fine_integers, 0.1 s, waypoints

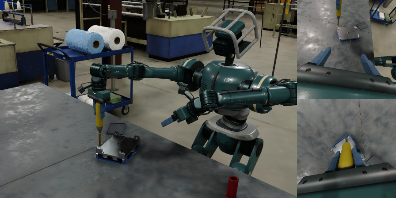R 615 -306 240, 0 0 -100, 1 -100 0, 34. L 513 48 296, 1 -78 -63, -100 -2 0, 90. Base. Camera 1440 791 816, -68 -65 -34, -70 72 3
61493,-30571,24039,31381,155,0,3419,51341,4778,29588,17075,-16789,8140,9000,0,0,0

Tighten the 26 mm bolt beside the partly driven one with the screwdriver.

61937,-31577,24082,31376,217,176,14,51287,4862,29613,17104,-16780,8124,9000,-6,-15,-1
